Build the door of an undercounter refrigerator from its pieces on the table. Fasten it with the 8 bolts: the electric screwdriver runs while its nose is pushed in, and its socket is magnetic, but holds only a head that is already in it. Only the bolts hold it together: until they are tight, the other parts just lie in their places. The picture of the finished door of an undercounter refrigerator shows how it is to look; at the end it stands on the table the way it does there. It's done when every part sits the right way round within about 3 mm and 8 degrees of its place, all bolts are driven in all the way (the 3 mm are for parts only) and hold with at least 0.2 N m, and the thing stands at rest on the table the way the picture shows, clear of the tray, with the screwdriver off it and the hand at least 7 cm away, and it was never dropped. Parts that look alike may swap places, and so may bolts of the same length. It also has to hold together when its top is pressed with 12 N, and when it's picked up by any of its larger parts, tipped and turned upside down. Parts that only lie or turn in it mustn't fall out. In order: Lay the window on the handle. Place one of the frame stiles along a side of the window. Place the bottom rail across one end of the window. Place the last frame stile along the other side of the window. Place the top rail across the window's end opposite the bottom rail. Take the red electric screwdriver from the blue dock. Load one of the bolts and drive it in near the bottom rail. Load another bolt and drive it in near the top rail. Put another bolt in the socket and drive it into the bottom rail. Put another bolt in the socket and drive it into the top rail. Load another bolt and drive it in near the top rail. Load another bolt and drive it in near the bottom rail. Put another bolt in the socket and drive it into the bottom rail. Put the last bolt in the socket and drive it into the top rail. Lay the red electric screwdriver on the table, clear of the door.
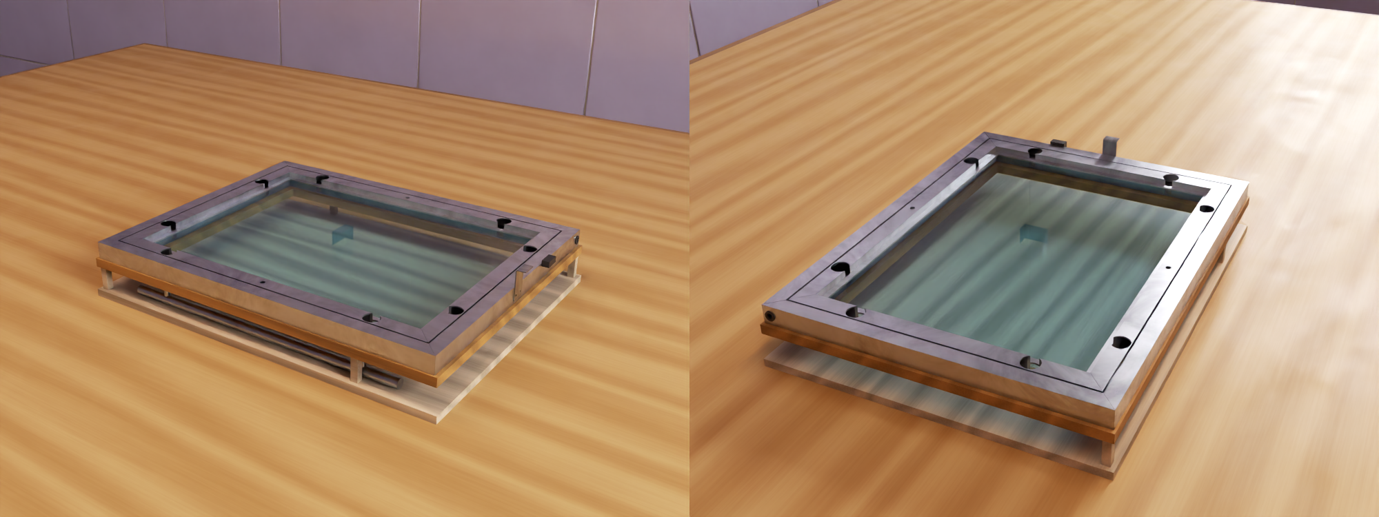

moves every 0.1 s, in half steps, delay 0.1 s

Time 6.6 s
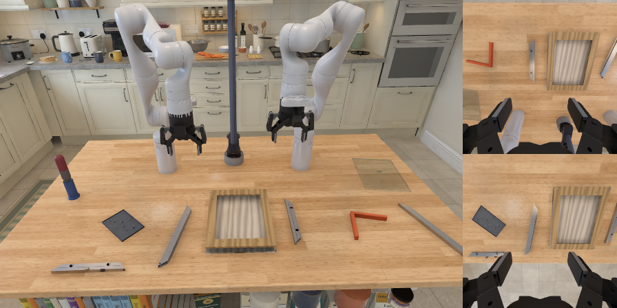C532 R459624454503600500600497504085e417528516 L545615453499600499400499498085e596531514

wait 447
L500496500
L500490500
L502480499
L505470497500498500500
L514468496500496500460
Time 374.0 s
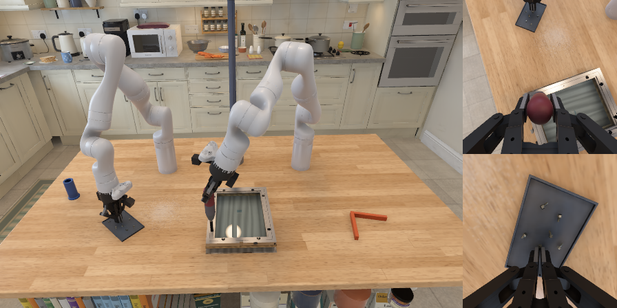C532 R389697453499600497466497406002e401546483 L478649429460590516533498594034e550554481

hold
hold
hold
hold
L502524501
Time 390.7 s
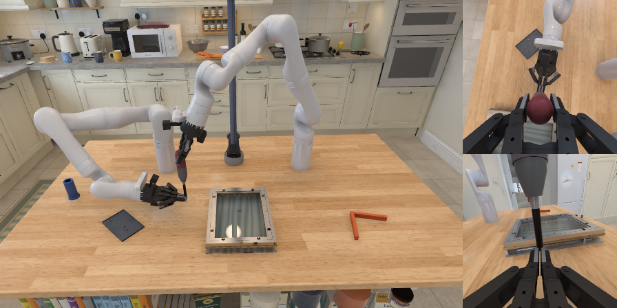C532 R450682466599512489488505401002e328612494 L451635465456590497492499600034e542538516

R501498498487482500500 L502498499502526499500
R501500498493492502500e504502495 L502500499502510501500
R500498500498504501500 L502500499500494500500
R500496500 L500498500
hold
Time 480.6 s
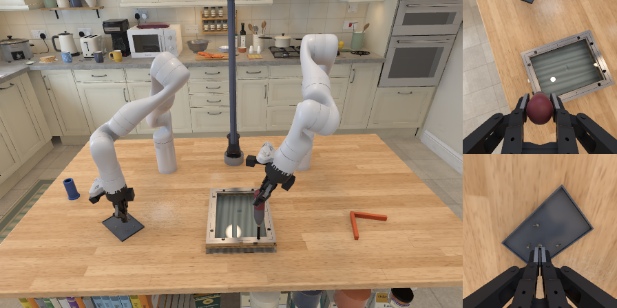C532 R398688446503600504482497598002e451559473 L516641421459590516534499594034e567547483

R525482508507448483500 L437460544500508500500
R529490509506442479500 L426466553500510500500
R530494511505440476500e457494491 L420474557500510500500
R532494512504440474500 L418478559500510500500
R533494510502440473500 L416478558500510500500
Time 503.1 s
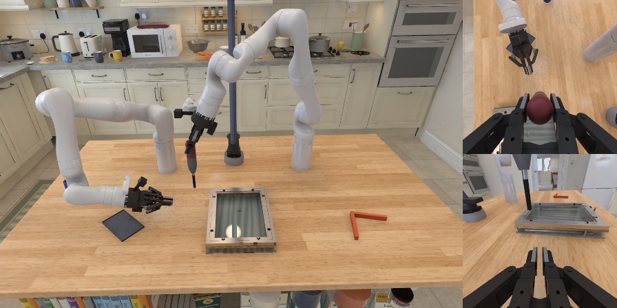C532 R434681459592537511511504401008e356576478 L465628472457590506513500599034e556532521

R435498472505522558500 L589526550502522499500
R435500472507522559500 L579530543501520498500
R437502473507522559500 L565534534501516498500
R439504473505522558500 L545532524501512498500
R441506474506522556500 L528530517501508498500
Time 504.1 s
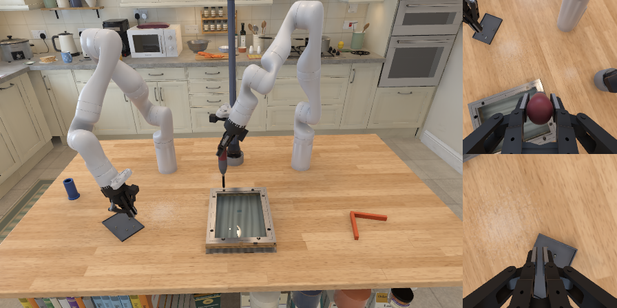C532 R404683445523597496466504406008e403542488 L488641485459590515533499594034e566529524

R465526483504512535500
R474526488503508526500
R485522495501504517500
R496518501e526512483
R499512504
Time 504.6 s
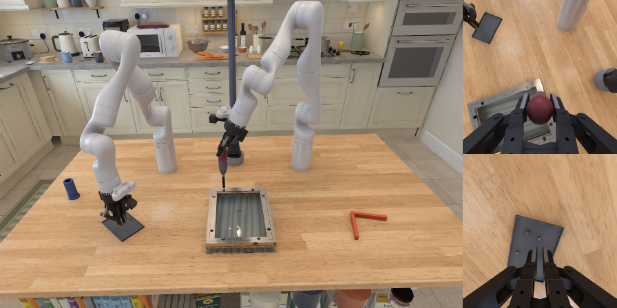C532 R397689442499600497458497409008e415545482 L488641485459590515533499594034e566529524

hold
hold
hold
hold
hold
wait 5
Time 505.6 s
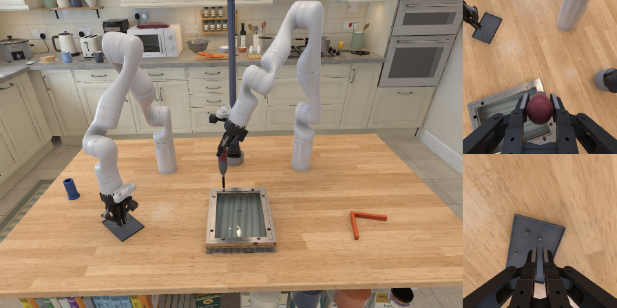C532 R397690442499600498458497409008e415545482 L488641485459590515533499594034e566529524

hold
hold
hold
hold
hold
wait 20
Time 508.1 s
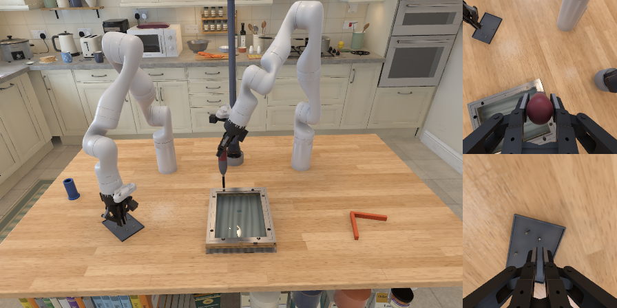C532 R397690442499600498458497409008e415545482 L488641485459590515533499594034e566529524

hold
hold
hold
hold
hold
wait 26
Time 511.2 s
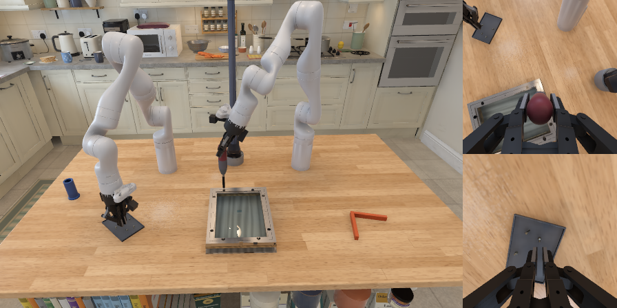C532 R397690442499600498458497409008e415545482 L488641485459590515533499594034e566529524

hold
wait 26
R500504500 L500500500
R500510500 L500504500
R500516500 L502510501
R502520501 L501512502
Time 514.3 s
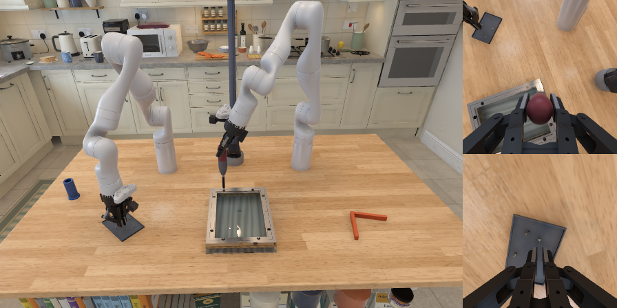C532 R397692442499600498458497409008e415546480 L488642485459590515533499594034e565529523

R502520501 L501512502
R500518500 L500512500
R498512499 L500510500
R500510500 L500508500
R500506500 L500506500
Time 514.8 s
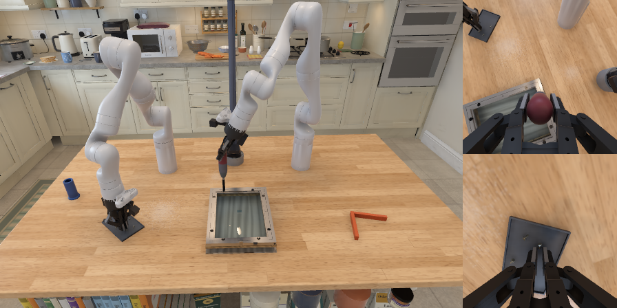C532 R397696442499600498458497409008e414549478 L488646486459590515533499594034e564529522

R500506500 L500504500
R500504500
R500504500
hold
R500504500500500500495
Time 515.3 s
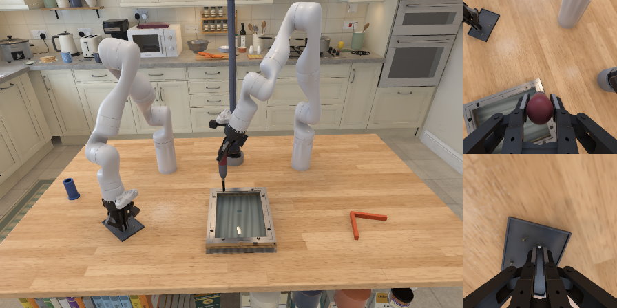C532 R397697442499600497458497409008e414549477 L488647486459590515533499594034e564529522

hold
hold
hold
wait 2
L501500498
hold
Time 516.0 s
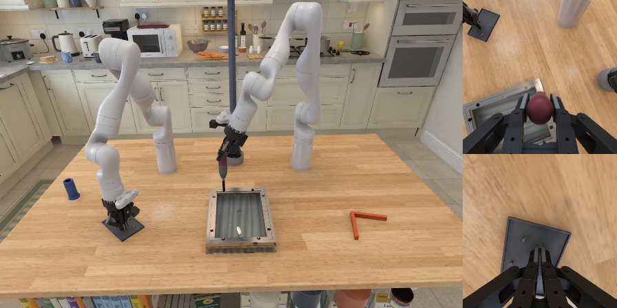C532 R397697442499600497458497409002e414549477 L488647486459590515533499594034e564529522

hold
hold
hold
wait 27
L500502500
L500508500
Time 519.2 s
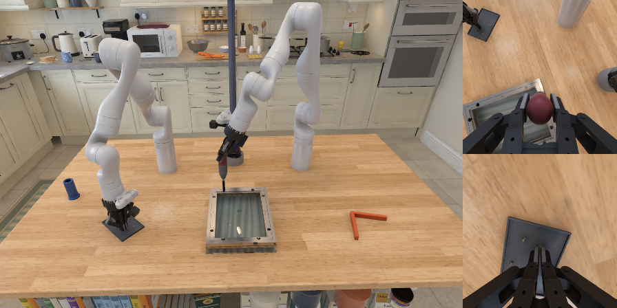C532 R397697442499600497458497409002e414549477 L488647486459590515533499594034e564530522

L502512501
L502512501
L502518501
L500516500
L499514502
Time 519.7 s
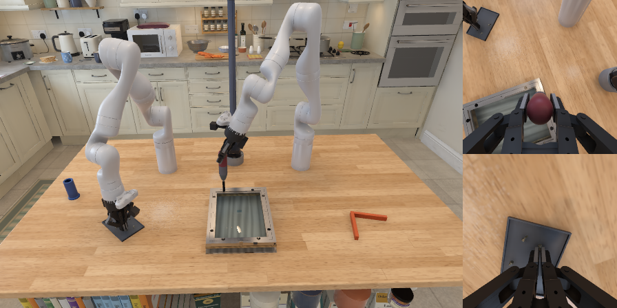C532 R397697442499600497458497409002e414549477 L488649486459590515533499594034e563530521

hold
L501516502
L499516502
hold
L500518500
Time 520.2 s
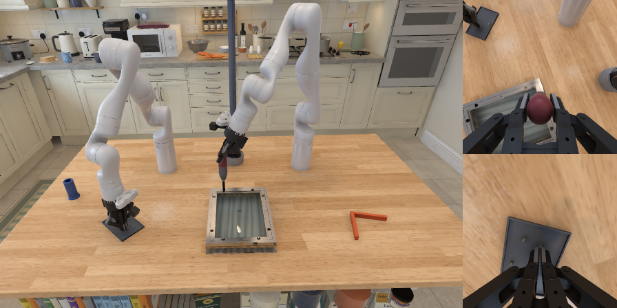C532 R397697442499600497458497409002e414549477 L488649486459590515533499594034e563530521

hold
L502516499
hold
L502516501
L501516502
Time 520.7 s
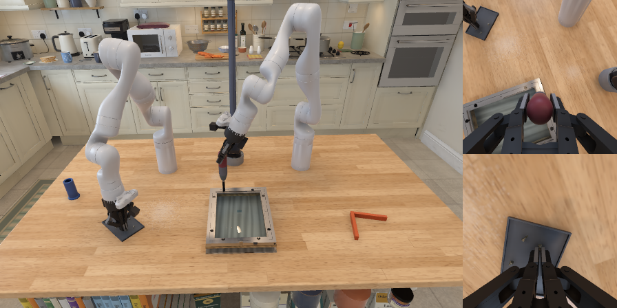C532 R397697442499600497458497409002e414549477 L488649485459590516533499594034e563530520

hold
L501516502
hold
hold
hold
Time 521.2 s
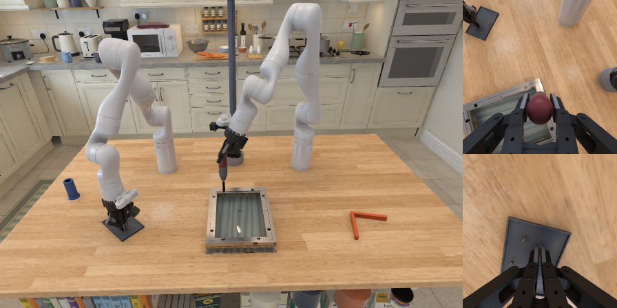C532 R397697442499600497458497409002e414549477 L488649486459590515533499594034e563530520

hold
L500518500
hold
hold
L501516502
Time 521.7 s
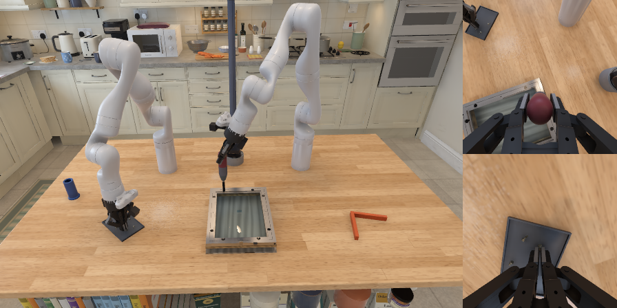C532 R397697442499600497458497409002e414549477 L488649485459590515533499594034e563530520

hold
hold
hold
hold
hold
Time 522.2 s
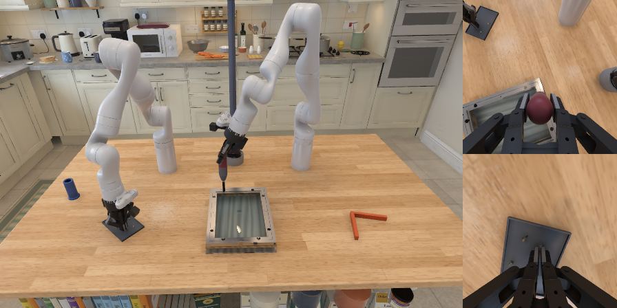C532 R397697442499600497458497409002e414549477 L488649486459590515533499594034e563530520

L502516501
hold
hold
L499516502
hold
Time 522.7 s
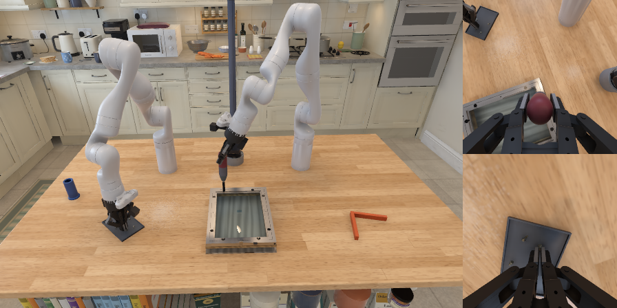C532 R397697442499600497458497409002e414549477 L488649485459590515532499595034e563530520

hold
L502518501500502500500
hold
hold
hold
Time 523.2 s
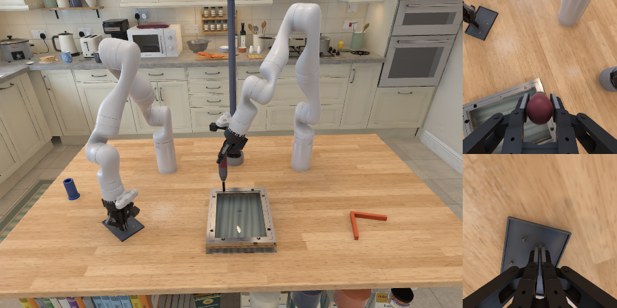C532 R397697442499600497458497409002e414549477 L488649485459590516533499594034e563530520

hold
Le500504487
hold
hold
hold
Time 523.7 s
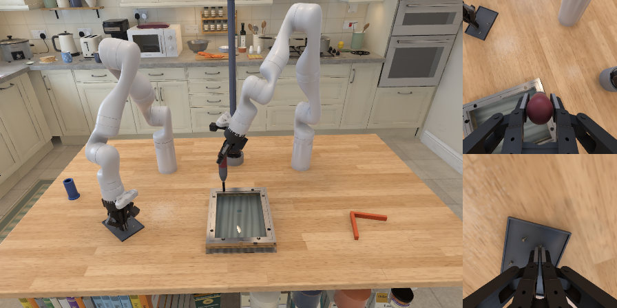C532 R397697442499600497458497409002e414549477 L488649485459590515533499594034e563530519

hold
hold
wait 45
L501516502
R502498501 L501512502
R501490502 L501504502
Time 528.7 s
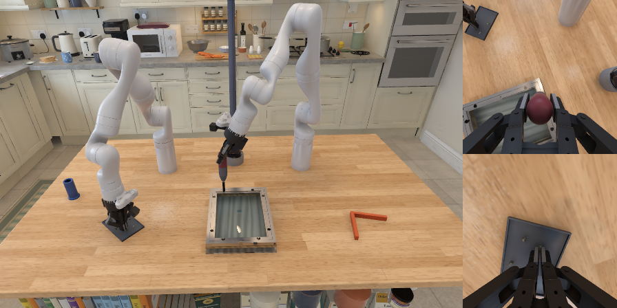C532 R397697442499600498458497409002e414549477 L488649485459590515533499594034e563530519

R504474501501498498500 L499488502
R504462501501498496500 L499470502
R513458504501494490500 L490454497500502500500
R526458510501488482500 L478436489500504500500
R544464513503480470500 L465442479501508498500
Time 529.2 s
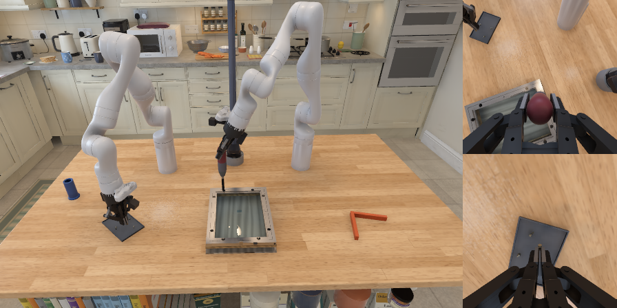C532 R400688444506600498462500407002e411544484 L486641485460590516534499594034e565529522

R555472519504474459500 L450448472500510500500
R565482522506470454500 L435458466502514501500
R568488523505466449500 L424462460501516502500
R572494524506466445500e419544469 L419472457500516500500
R571494528505466443500 L415476456499516502500
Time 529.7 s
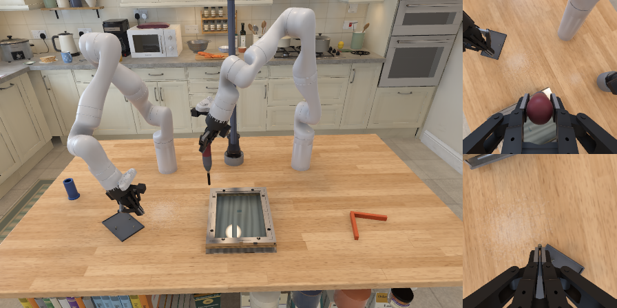C532 R416682449543590509492513401002e393548484 L469630475462590521546498589034e554535512

R575496529505464443500 L421484457499516502500
R573500528504464445500 L431494460499514502500
R573502528506464445500 L442504470499510502500
R571502528506464445500 L456514478499508502500
R571504528506466445500 L475520486
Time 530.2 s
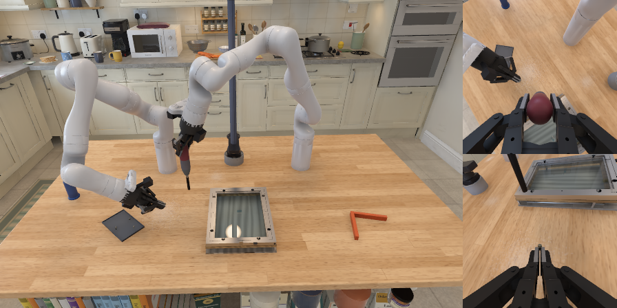C532 R434681457573560532531512406002e375568471 L453630467465590525556499583034e539547499

R569508529505466447500 L490522493
R561510527506470454500e486614437 L497518497
R552512522505476462500 L501512498500500500500
R537512515504482472500 L502506499
R522510509501488482500
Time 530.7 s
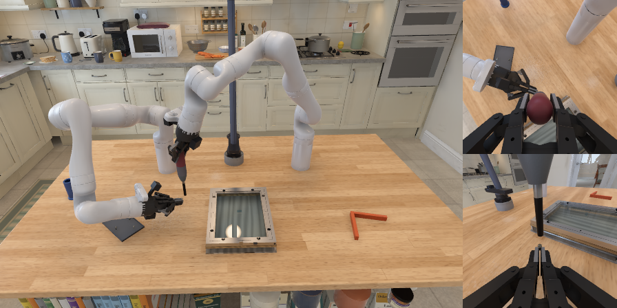C532 R448683463580529553555499417002e372594457 L451635466465590525556499583034e537549498

R511506503
hold
R502500501500500500500 L500498500
hold
hold
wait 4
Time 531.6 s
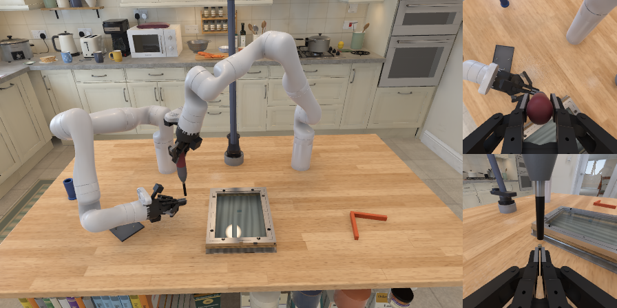C532 R449684463580526554557497418002e372597456 L451635466465590525556499583034e537549498

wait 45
R500498500506500500500
R502496501516500503500
R503494503528502504500
R503492505539502503500
R501490502537502503500
R502490501525502501500
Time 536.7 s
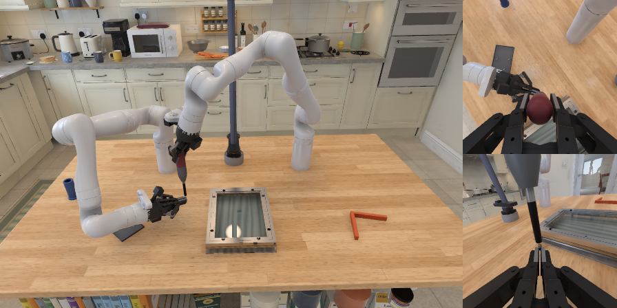C532 R450683463580516558556517419002e374605452 L451635466465590525556499583034e537549498

R502492501510500501500
R499496502
R499496502
R498496501
R497496503497502497500 L500498500500498500500
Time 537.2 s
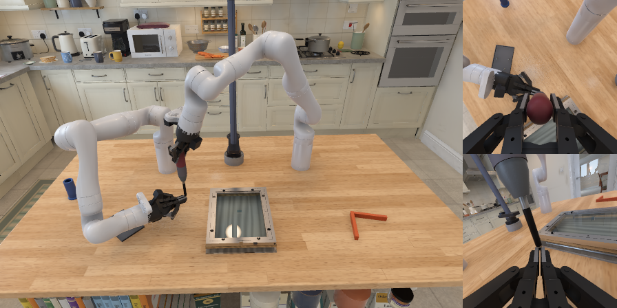C532 R450681464580512559556523420002e374605452 L451634466465590525556499583034e537549498

R497498503492506493500 L500500500500492500500
R499500502488512492500e474490515 L502500501500482500500
R500500500486520492500 L501500498499470498500
R499498502490524493500 L501500498499464498500
R498498501495526496500 L498500499499462498500
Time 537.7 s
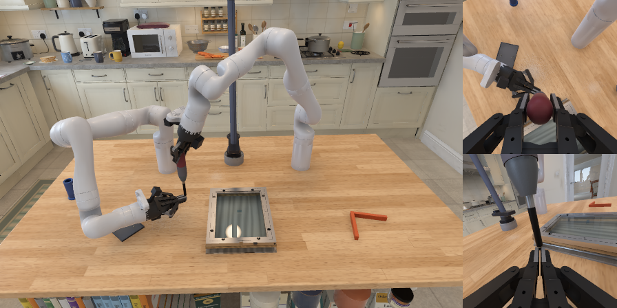C532 R449681464586512549547513413002e366603457 L451634465461590520542498591034e540545503

R499498502496526499500 L501496498499460498500
R499500502496526499500 L499498498497460497500
R499500502498526499500 L500498500497462497500
R499500502500526500500 L501498498499462498500
R499500502498526499500 L501496498499464498500
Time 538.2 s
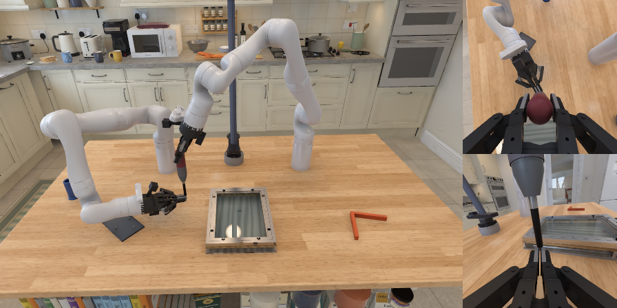C532 R450681465596512527526509404002e354600466 L451635465457590505508498600034e541540513

R498500501496522499500 L500498500498468499500
R498500499494512498500 L500496500498480499500
R499500496490498499500e506498495 L500496500498504499500
R501500496488486498500 L500498500501522498500
R501500496486480498500 L502498499502528501500
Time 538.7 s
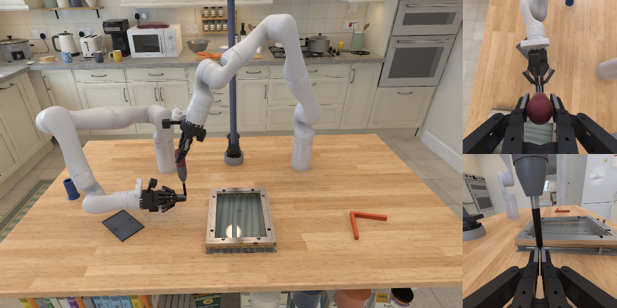C532 R450681465598512516516503401002e351600469 L451634465457590498494500600034e541539516

R501498496489486497500 L502498499502520501500
R501498498494498498500 L502498499500504500500
R500498500500506500500 L500500500500494500500
L500498500500494500500
L500498500
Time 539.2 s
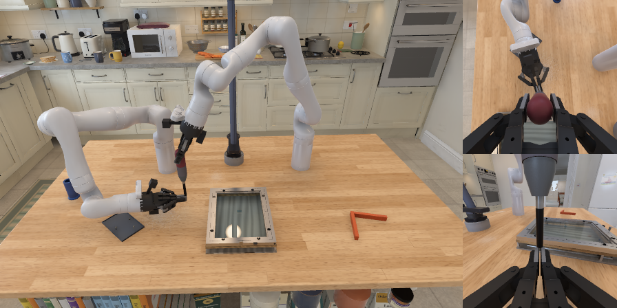C532 R450681464597512521521497402002e352600468 L451634465457590502502499600034e541539514

hold
hold
hold
hold
hold
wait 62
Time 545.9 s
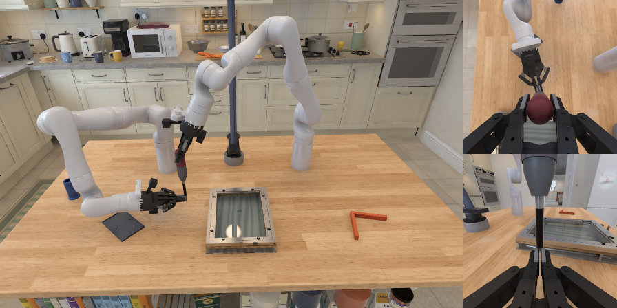C532 R450681464597512521521497402002e352600468 L451634465457590502502499600034e542539514

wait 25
R500500500500500500514 L500498500
R500500500500500500508
hold
hold
L498494499
hold
hold
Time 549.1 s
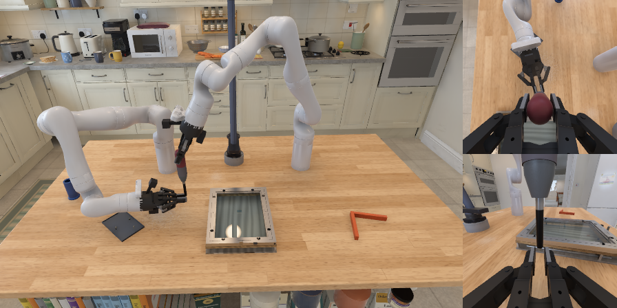C532 R450681464597512521521497402014e352600468 L451634465457590502502499600034e541539514

R494500498 L500490500
R485500495 L502482501
R473500492505500504500 L511474503500504500500
R467500490510502507486 L524474509500508500500
R466500490519504512500 L543480517500514500500
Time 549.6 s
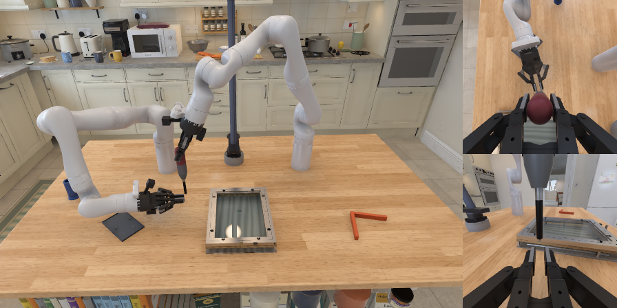C532 R446681463597513521521500402014e352598469 L453631465457590502504499600034e544538515

R466500490530508517500 L558488524499520502500
R472498489539510524500 L571506528500524500500
R478498489546512528500e552442486 L579520530500528500500
R482498490550512530500 L571530528502524501500
R484498491548514529500 L560534522502520501500
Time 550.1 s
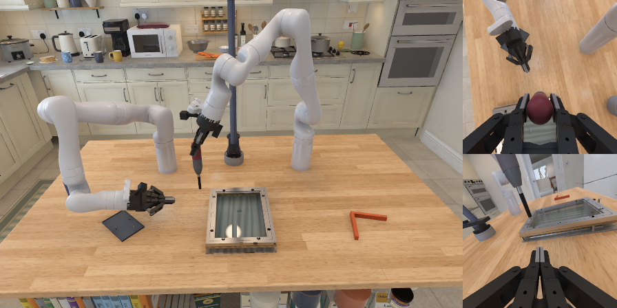C532 R439680460595526519509535407000e361586468 L469632472458590511524500597034e556533517

R486500492545516530500 L543534517501514498500
R488498490545518530500 L530530511501510498500
R486498490545520530500e556454496 L517522505501506498500
R484500491544522528500 L508518500
R486500492542524527500 L501512502
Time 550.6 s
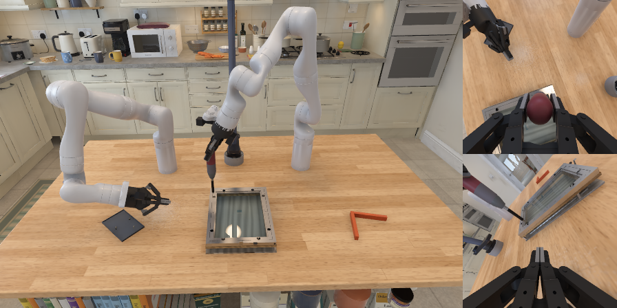C532 R435680457588543519481570431000e374574467 L478640475459590515533499594034e558533515

R485500493541524529500
R486498492541524529500
R484500491540526527500
R486500492538528526500
R486502492536530526500
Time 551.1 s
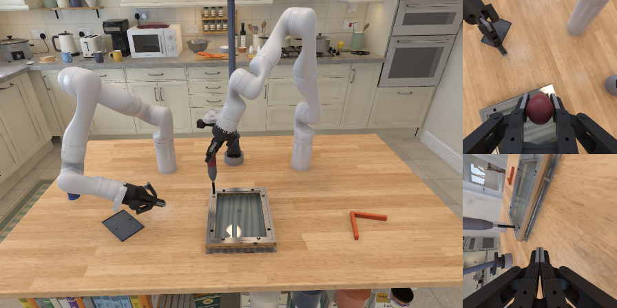C532 R431680455580557518450581468000e385565468 L478641475460590515533499594034e558533515

R486500492536530527500
R484502491536532527500e554476502
R486500490534532525500
R486502490532534524500
R488500490532534526500
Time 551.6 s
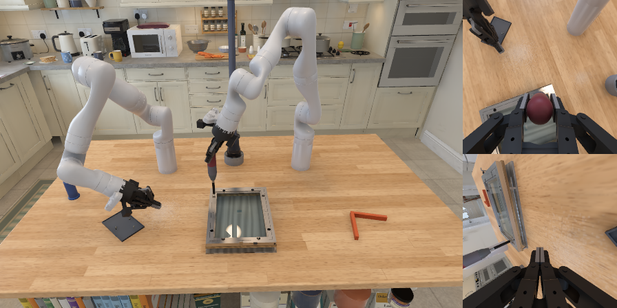C532 R427681452571569517429570511000e398559469 L478641475460590515533499594034e558533515

R488500492530536524500
R485502493529536523500
R484502491528538525500
R488502490527538523500
R486502492527538523500
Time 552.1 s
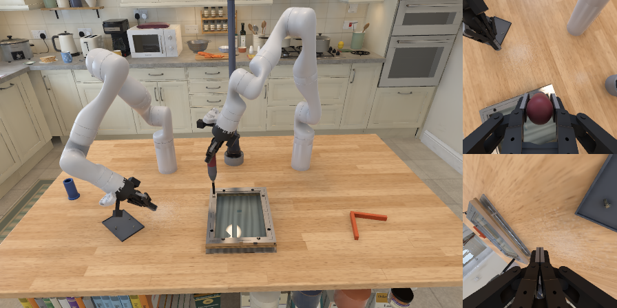C532 R423681450560579515427545552000e408555471 L478641475460590515533499594034e558533515

R485504493525540522500
R488502492522540523500
R486502492522542523500
R486502492522542523500
R484504491520544523500e549498504
